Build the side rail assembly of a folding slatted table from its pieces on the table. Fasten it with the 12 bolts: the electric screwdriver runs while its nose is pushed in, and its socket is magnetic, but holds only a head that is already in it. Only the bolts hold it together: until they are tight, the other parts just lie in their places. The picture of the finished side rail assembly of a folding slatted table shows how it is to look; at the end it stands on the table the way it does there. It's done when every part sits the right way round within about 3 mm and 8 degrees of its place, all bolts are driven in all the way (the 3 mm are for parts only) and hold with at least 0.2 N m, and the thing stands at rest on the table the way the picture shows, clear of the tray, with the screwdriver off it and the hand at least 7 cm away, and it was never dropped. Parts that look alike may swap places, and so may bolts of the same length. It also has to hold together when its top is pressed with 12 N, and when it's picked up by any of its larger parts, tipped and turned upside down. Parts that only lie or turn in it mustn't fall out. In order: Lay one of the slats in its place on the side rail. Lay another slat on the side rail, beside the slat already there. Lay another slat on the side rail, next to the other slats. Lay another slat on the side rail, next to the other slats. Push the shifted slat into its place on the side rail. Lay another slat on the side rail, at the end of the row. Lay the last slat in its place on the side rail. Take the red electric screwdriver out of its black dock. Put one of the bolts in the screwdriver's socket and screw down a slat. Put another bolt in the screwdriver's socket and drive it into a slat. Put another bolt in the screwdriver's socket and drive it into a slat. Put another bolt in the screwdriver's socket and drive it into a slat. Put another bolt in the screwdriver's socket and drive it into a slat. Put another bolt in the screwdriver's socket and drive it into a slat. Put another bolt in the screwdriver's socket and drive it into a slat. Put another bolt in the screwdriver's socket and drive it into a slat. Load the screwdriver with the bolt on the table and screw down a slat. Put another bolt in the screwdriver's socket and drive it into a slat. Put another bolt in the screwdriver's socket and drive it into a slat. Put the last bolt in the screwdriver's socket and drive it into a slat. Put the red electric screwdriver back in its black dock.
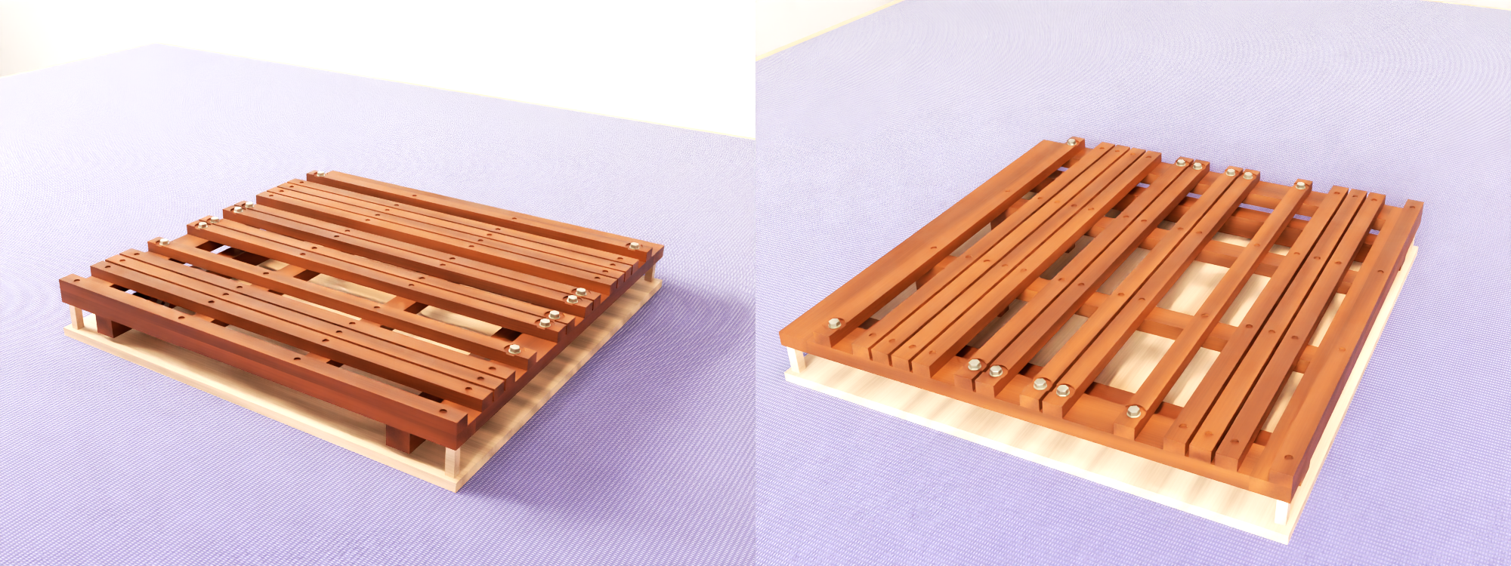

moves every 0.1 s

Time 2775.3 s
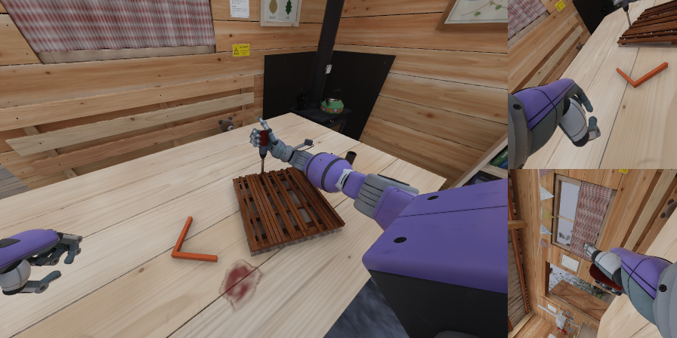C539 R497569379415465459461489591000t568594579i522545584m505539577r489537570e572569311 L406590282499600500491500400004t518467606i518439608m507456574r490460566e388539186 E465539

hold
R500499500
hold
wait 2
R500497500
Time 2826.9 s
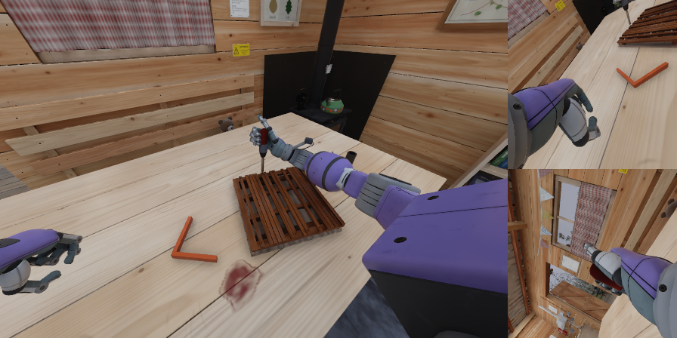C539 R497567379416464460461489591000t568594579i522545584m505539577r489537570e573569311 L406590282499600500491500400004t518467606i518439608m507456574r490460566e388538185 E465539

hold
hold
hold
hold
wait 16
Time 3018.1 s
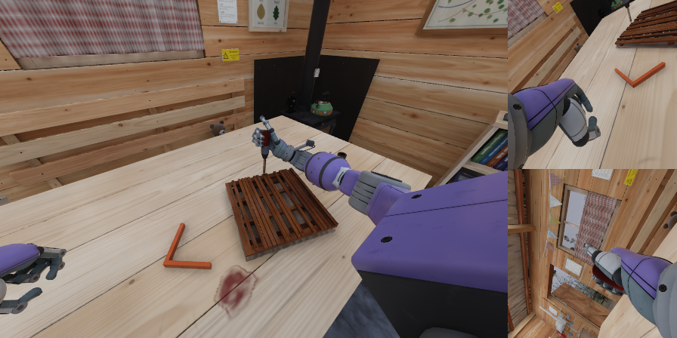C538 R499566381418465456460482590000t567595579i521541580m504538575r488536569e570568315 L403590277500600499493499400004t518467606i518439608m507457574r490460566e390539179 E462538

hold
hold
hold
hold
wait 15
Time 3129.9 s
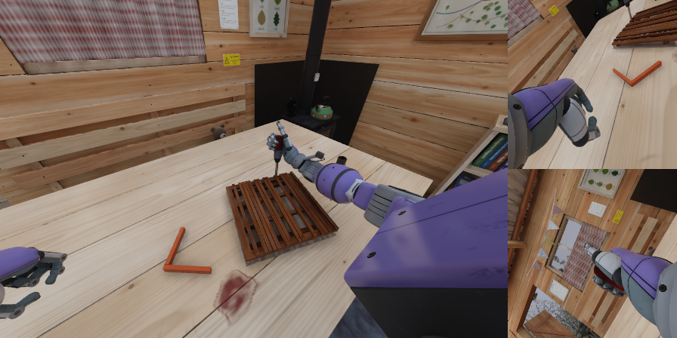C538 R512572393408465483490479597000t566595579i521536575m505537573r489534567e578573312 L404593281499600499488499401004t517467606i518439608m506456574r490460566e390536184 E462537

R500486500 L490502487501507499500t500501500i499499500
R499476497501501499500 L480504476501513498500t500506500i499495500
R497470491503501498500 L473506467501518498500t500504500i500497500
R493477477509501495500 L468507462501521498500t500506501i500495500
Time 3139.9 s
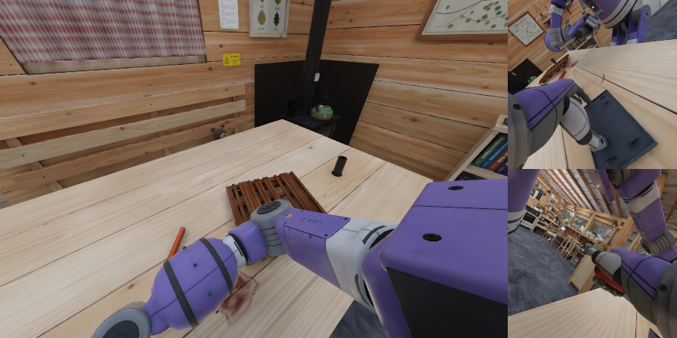C538 R450606215491581442479441422000t566595579i521536573m505536573r489534567e514582308 L370622228513599504407513464052t515499624i515407626m506456574r490460566e392549182 E462537

L503499494
L499496495
L496497496
L492502495
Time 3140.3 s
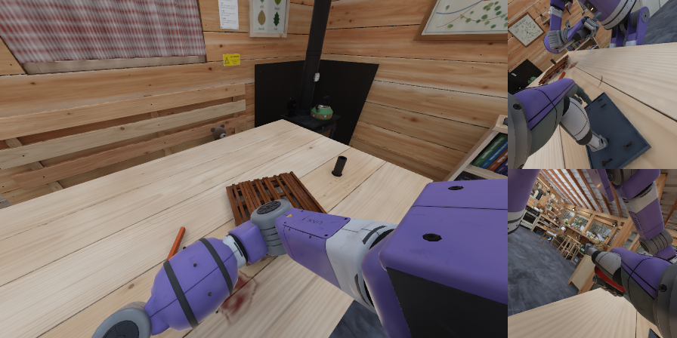C538 R450606215491581442479441422000t566595579i521536573m505536573r489534567e514582308 L370622226513599504408513464052t515499624i515407626m506456574r490460566e392548180 E462537

L493506495
L498505497
L502503499
L504501499
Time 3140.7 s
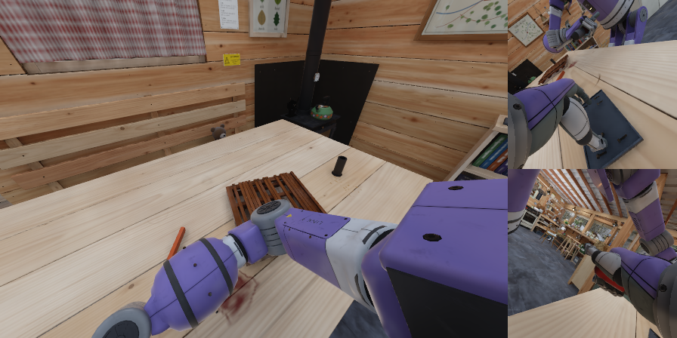C538 R450606215491581442479441422000t566595579i521536573m505536573r489534567e514582308 L369623225513599505407514465053t515500624i515407626m506456574r490460566e392549181 E462537

L504501499
L504501500
L504501501t501498501
L505501502
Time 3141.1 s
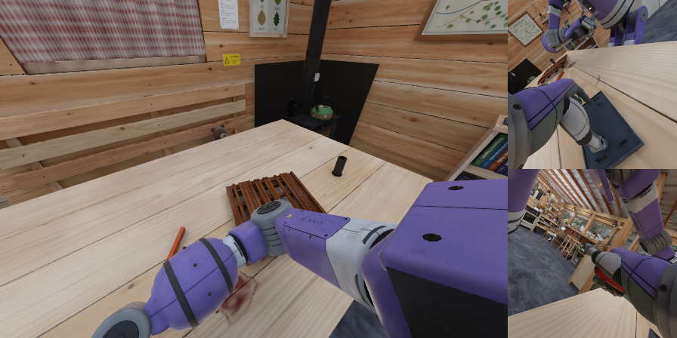C538 R450606215491581442479441422000t566595579i521536573m505536573r489534567e514582308 L370623225512599504407513465054t515501624i515407626m506456574r490460566e393549179 E462537

L506501503t501497501
L506501503t500496501
L506501504t500495500
L505501505
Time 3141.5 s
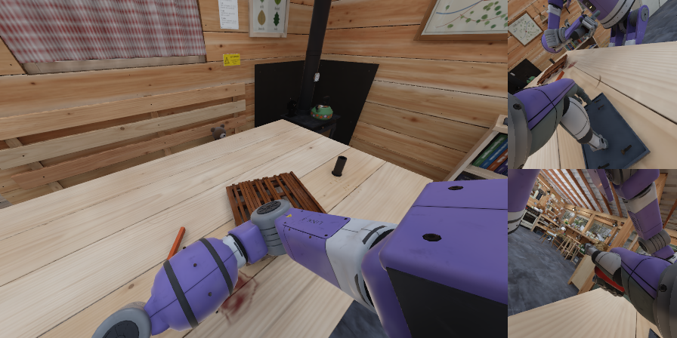C538 R450606215491581442479441422000t566595579i521536573m505536573r489534567e514582308 L372623226512599504407513464053t515500625i515407626m506456574r490460566e393549178 E462537

L504498504
L502493501
L499489499500496500500t500498498i500504497
L496489499499488500500t500494493i500510488
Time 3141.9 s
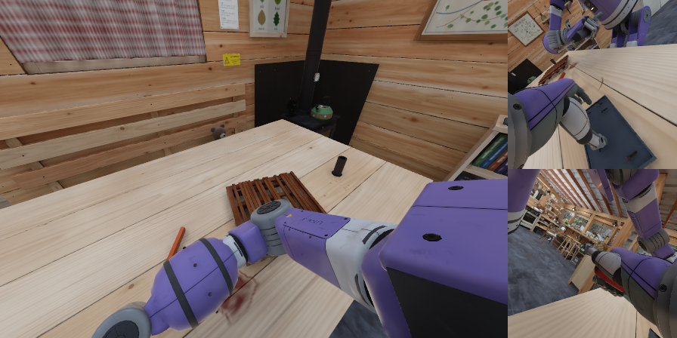C538 R450606215491581442479441422000t566595579i521536573m505536573r489534567e514582308 L373621227512599504408513462048t515496624i515409625m506456574r490460566e393547176 E462537

L493493499498481500500t501489484i501512483
L490497499498475501500t500490485i501511486
L489498498498471502500t500491489i501510493
L489498498498470502500t501489495i502511498
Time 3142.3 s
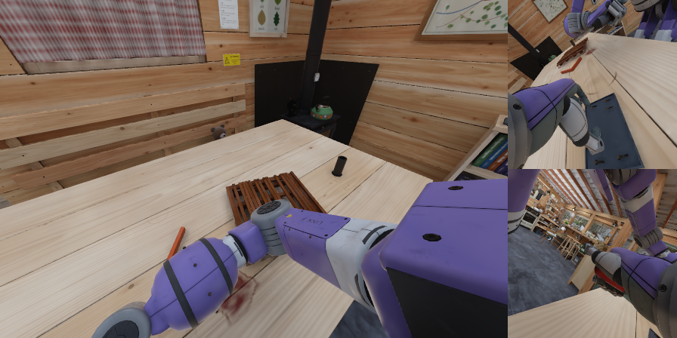C538 R450606215491581442479441422000t566595579i521536573m505536573r489534567e514582308 L369619226509599505426510433028t516484608i516424608m506456574r490460566e395544168 E462537

L489499499499470502500t501486498i501510499
L488500500499470502500i500505500
L489500499500470501500t501494500i501505500
L489499499500470501500i501505500
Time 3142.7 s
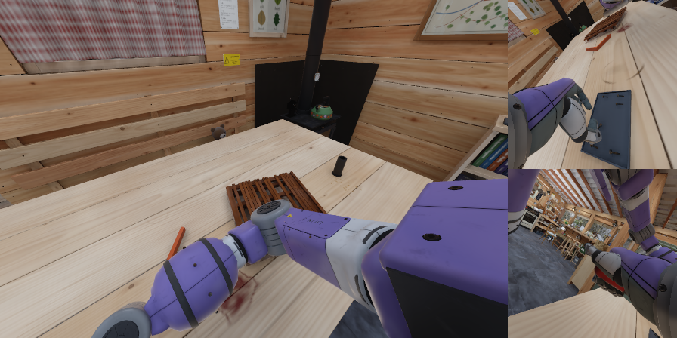C538 R450606215491581442479441422000t566595579i521536573m505536573r489534567e514582308 L364619226505600506461507408010t517470606i517433608m506456574r490460566e399541159 E462537

L490499499500473502500t501496500i501505500
L491499500500478502500t500495500i500505500
L494500500501485501500t500499500i500504500
L497500500t500499500
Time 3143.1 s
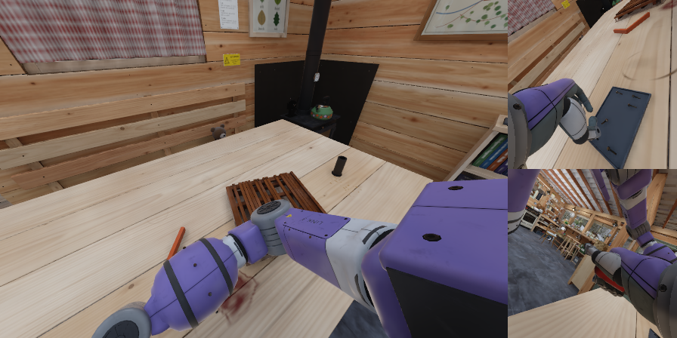C538 R450606215491581442479441422000t566595579i521536573m505536573r489534567e514582308 L360618226501600506493506400003t518466607i518440608m506456574r490460566e401537154 E462537

Lt500499500
L500500500500500500500t500499498i501504498r500500499
Lt500494496i501508496m500500497r500500497
Lt501492495i502510495
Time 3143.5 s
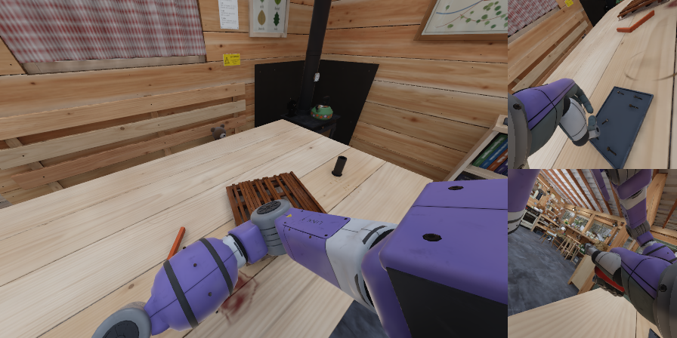C538 R450606215491581442479441422000t566595579i521536573m505536573r489534567e514582308 L360618226501600507494507400000t518464605i519444606m506456573r490460565e401537154 E462537

Lt500500502i500497502m500500501r500500501
Lt500503503
Lt499504503
Li499498501
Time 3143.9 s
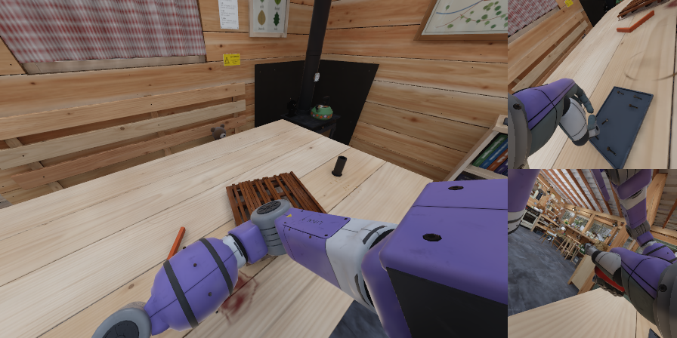C538 R450606215491581442479441422000t566595579i521536573m505536573r489534567e514582308 L360618226501600507494507400000t518464606i519442608m506456574r490460566e401537154 E462537

hold
hold
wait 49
L500502500
L501508499
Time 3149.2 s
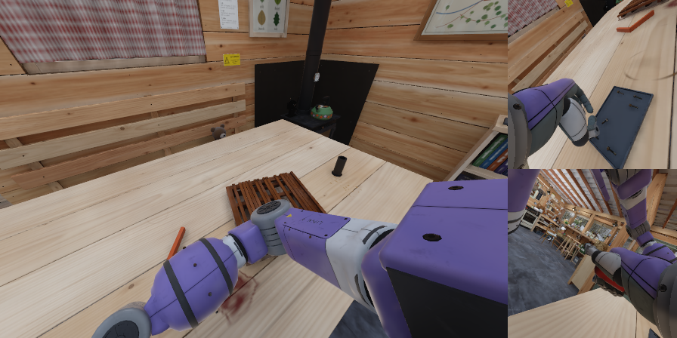C538 R450606215491581442479441422000t566595579i521536573m505536573r489534567e514582308 L360619226501600507494507400001t517465606i518442608m507456574r490460566e401537154 E462537

L501515499
L502518499
L502517500
L501514499
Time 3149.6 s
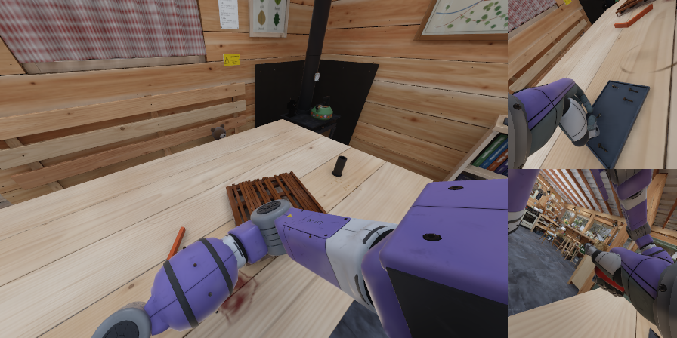C538 R450606215491581442479441422000t566595579i521536573m505536573r489534567e514582308 L361626226501600507494507400001t517465606i518442608m507456574r490460566e400540156 E462537

L500511500
L500508499
L500507499
L500506500
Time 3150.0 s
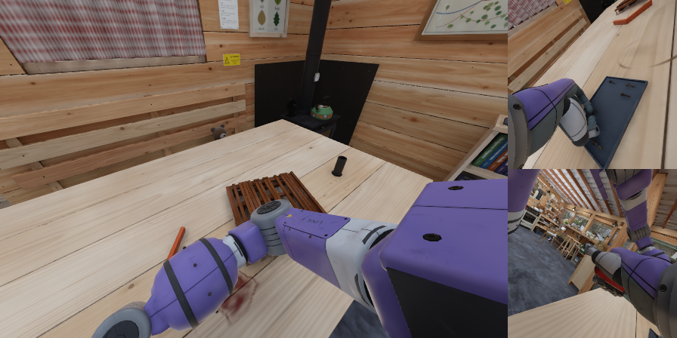C538 R450606215491581442479441422000t566595579i521536573m505536573r489534567e514582308 L361629225501600507494507400000t517464606i518442608m507456574r490460566e400541157 E462537

L501505501
L501505501
hold
Li500499501
hold
Lt501501502
Lt500502503
Li499498501
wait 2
Lt500500502i500501501
Lt500500501i500502500
Lt501497499i501504498m500500497r500500498
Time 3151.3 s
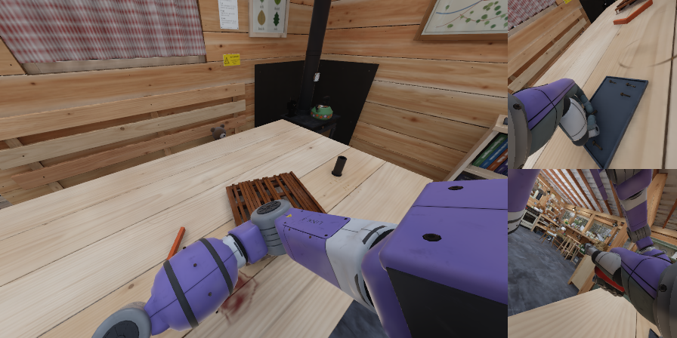C538 R450606215491581442479441422000t566595579i521536573m505536573r489534567e514582308 L361630226500600507494507400000t517463605i518443607m507456574r490460566e399542157 E462537

Lt501495498i501505497r500500497
L501504500m500500497
Lm500500497r500500497
Li500502500m500500497r500500497
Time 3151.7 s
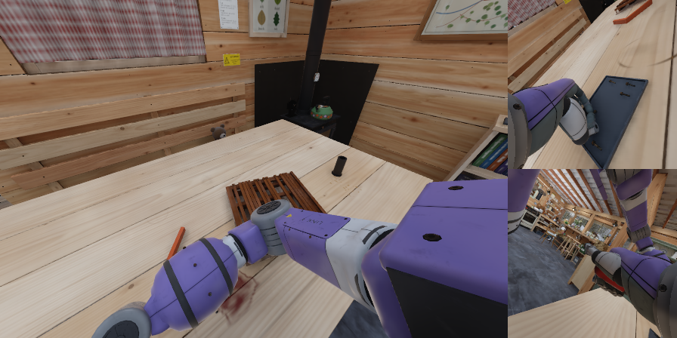C538 R450606215491581442479441422000t566595579i521536573m505536573r489534567e514582308 L361630226500600507494507400000t518460603i519446605m507456570r490460562e400542157 E462537

Lt500498500m500500497
Li500503500m500500497r500500497
Lm500500497
Lt500497500m500500497r500499497
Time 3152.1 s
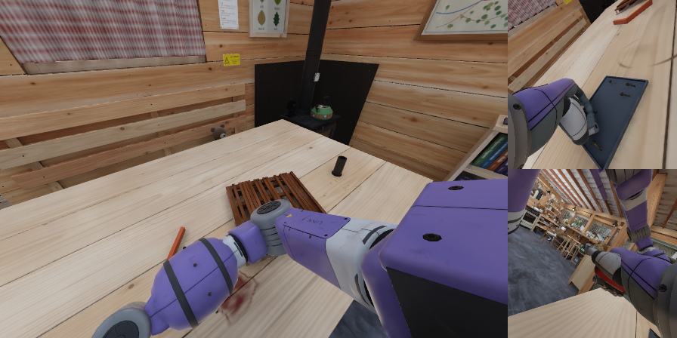C538 R450606215491581442479441422000t566595579i521536573m505536573r489534567e514582308 L361630226501600507494507400000t518460604i519446606m507456566r490460559e400542157 E462537

Li500503499m500500497
Lm500499498r500499498
Li501504499m500499498r500499499
Lr500499499
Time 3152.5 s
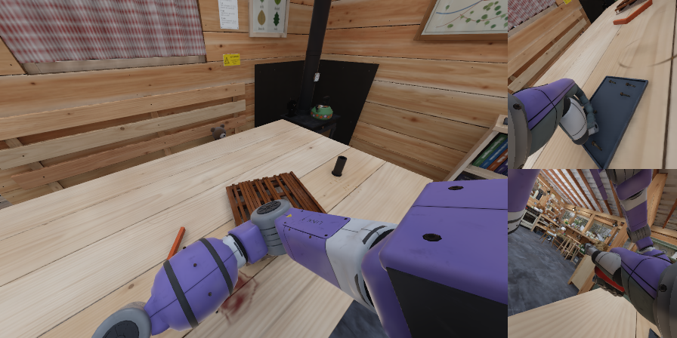C538 R450606215491581442479441422000t566595579i521536573m505536573r489534567e514582308 L361630226501600507494507400000t518459604i519446606m507455563r490458557e399542157 E462537

Lr500498499
hold
hold
L501503500
L501501500
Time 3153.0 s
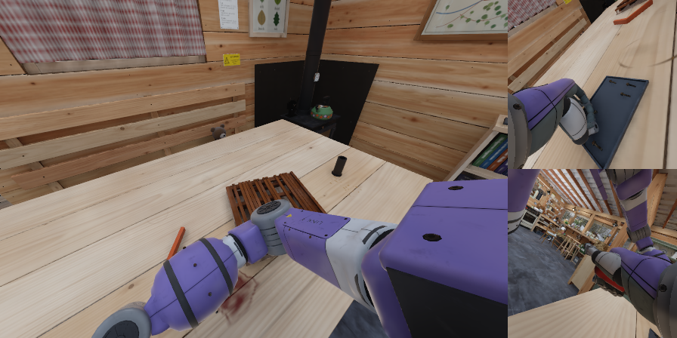C538 R450606215491581442479441422000t566595579i521536573m505536573r489534567e514582308 L361630226501600507494507400000t518459604i520446606m507455563r490456556e400542157 E462537

L502499500
L501497500t500496498i500504498
L501494500
L500492500i501505498
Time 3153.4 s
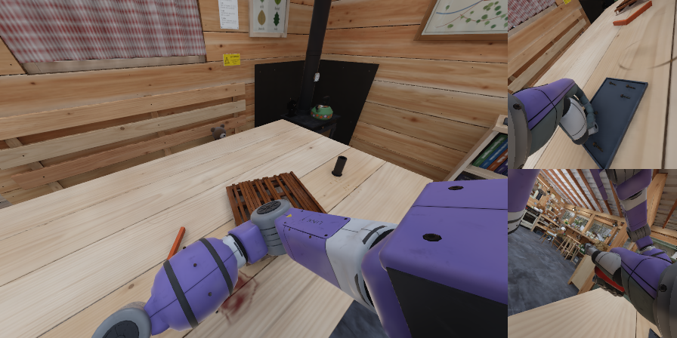C538 R450606215491581442479441422000t566595579i521536573m505536573r489534567e514582308 L361628226501600507494507400000t517459605i519446607m507455563r490456556e400541157 E462537

L500493500t501496499
hold
Lt501495498
Li500505497
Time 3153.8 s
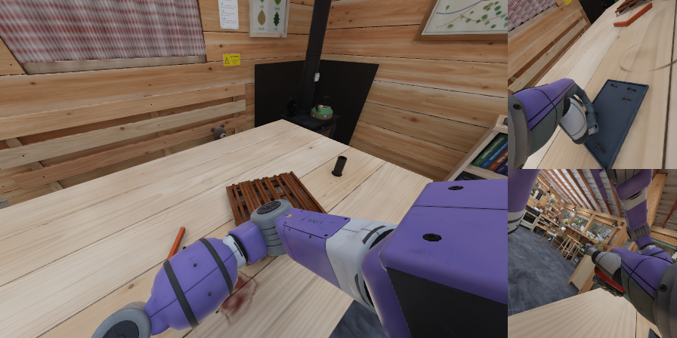C538 R450606215491581442479441422000t566595579i521536573m505536573r489534567e514582308 L361627226501600507494507400000t517459605i520447607m507455563r490456556e400540156 E462537

hold
hold
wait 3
E502500
E516501
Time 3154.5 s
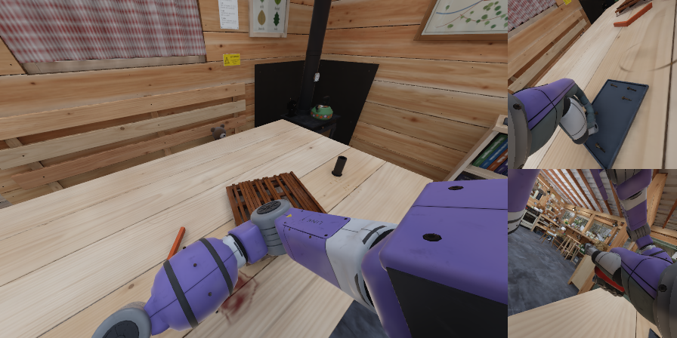C538 R450606215491581442479441422000t566595579i521536573m505536573r489534567e514582308 L361627226501600507494507400000t517459605i519447607m507455563r490456556e400540156 E462537

E543504
E576507
E607510
E633512
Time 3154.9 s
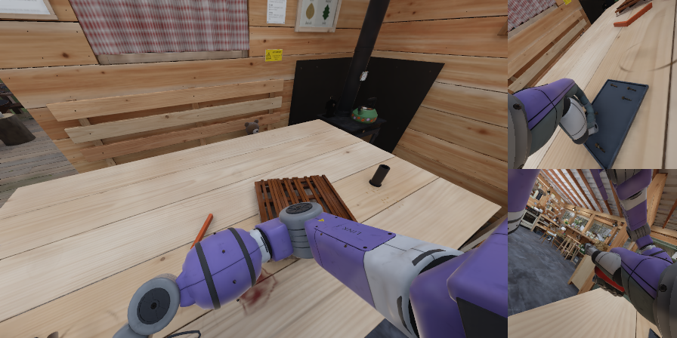C538 R447607224480581444464441428000t566595579i521536573m505536573r489534567e527582303 L362627251502600507475507403000t517459605i519447607m507455563r490456556e387541175 E477538

E648514
E655514
E649513
E632512
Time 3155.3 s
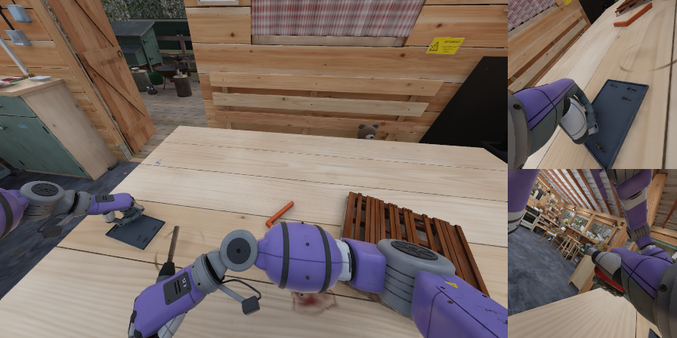C542 R455606255452581466429441461000t566595579i521536573m505536573r489534567e567581274 L401626326505600504425507435000t517459605i519447607m507455563r490456556e379540250 E513542

E605510
E571507
hold
hold
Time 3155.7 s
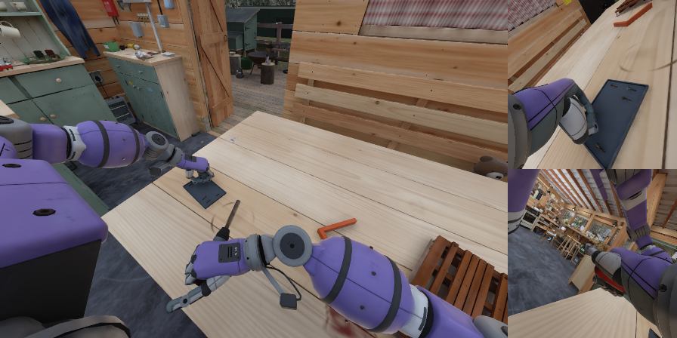C543 R467607278442581490419441496000t566595579i521536573m505536573r489534567e576582246 L450627366507600502404507475000t517459605i519447607m507455563r490456556e396541307 E534544

hold
hold
hold
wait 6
L500497500
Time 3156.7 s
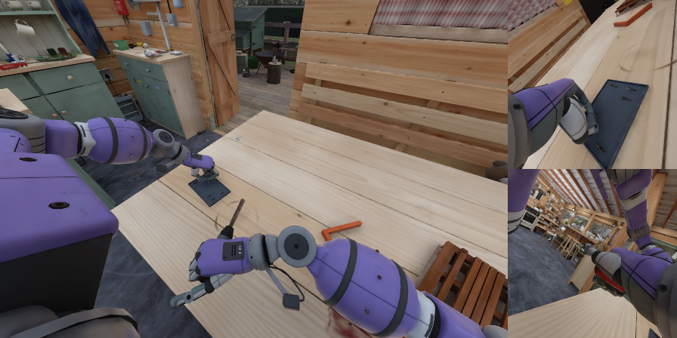C543 R469607279441581492419441499000t566595579i521536573m505536573r489534567e576582243 L454627367507600501403507478000t517459605i519447607m507455563r490456556e399540310 E536544

L500489501
L502480500
L505473498500501501500
L510470495500503502500
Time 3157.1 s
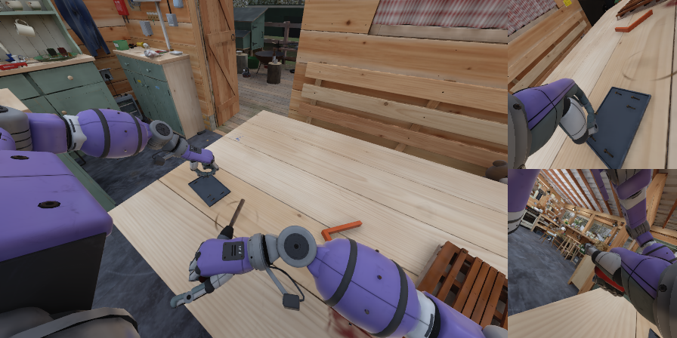C543 R469607279441581492419441499000t566595579i521536573m505536573r489534567e576582243 L456618367506600502402506479000t517459605i519447607m507455563r490456556e397538308 E536544

L517475491500506504500
L523480488499508505500
L527483485499509505500
L528484484499509505500
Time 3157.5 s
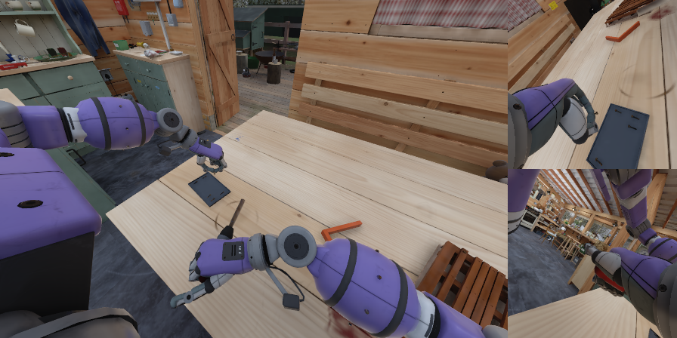C543 R469607279441581492419441499000t566595579i521536573m505536573r489534567e576582243 L465610361499600501400499490000t517459605i519447607m507455563r490456556e397536309 E536544

L529483483499510506500
L532481482499511506500
L536479480498512507500i501505496
L538479479497512507500
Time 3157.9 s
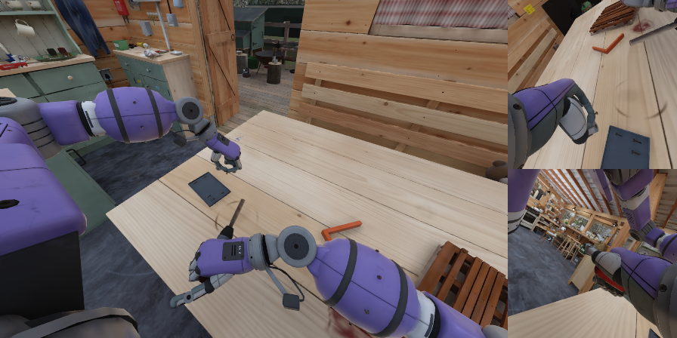C543 R469607279441581492419441499000t566595579i521536573m505536573r489534567e576582243 L479601354489599500401489506000t517459605i519447607m507455563r490456556e401538313 E536544

L538479479497512507500e525504521
L538479479497513507500
L536479481497512507500
L532481482497511506500
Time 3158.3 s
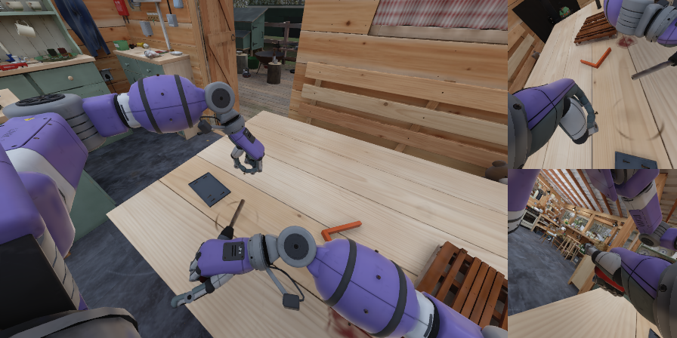C543 R469607279441581492419441499000t566595579i521536573m505536573r489534567e576582243 L494593345479598499405480524000t517459605i519447607m507455563r490456556e413541322 E536544

L524485486498508504500
L514492491499505503500
L507496496
L502499499
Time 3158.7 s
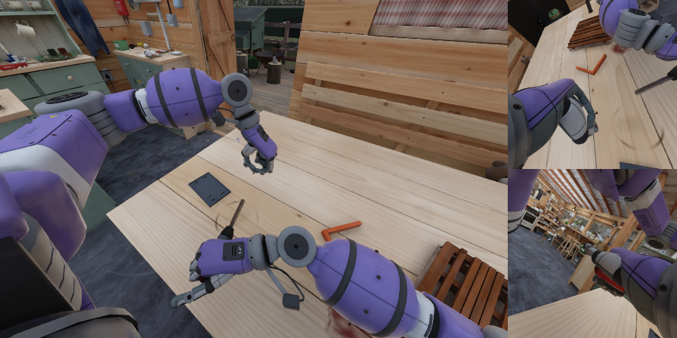C543 R469607279441581492419441499000t566595579i521536573m505536573r489534567e576582243 L499590342475597499408476530000t517459605i519447607m507455563r490456556e421541327 E536544

hold
hold
hold
hold
hold
hold
hold
hold
hold
hold
hold
hold
hold
hold
hold
hold
hold
hold
hold
hold
hold
hold
Li501506496
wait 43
Lt502496499
hold
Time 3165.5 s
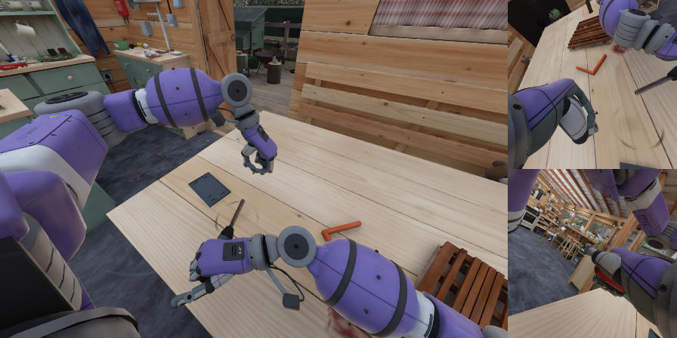C543 R469607279441581492419441499000t566595579i521536573m505536573r489534567e576582243 L499590342475597499408477530000t518459605i519447607m507455563r490456556e421541327 E536544

hold
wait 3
Lt500496498
hold
hold
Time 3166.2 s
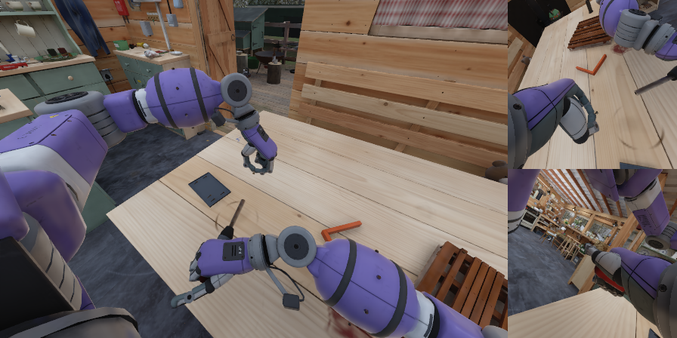C543 R469607279441581492419441499000t566595579i521536573m505536573r489534567e576582243 L499590342475597499408477530000t519459606i519447607m507455563r490456556e421541327 E536544

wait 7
R501499501501499500500
R502497506502499504500
R504494512503498509500
R507491521505496514500
